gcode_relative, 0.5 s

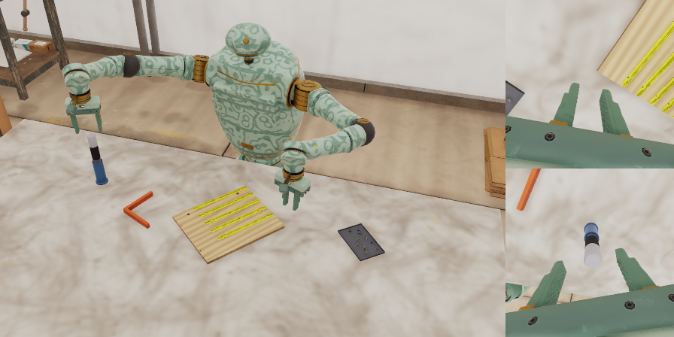R 653 -380 258, 0 0 -100, 59 -81 0, 69. L 541 371 125, 0 -1 -100, -17 -99 1, 30. Base. Camera 1696 838 1240, -70 -37 -61, -47 88 0

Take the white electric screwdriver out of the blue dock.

T1 G91 G1 X-11.5 Y-11.5 Z-31.4 A0.4 B-0.8 C0.0 S42.5
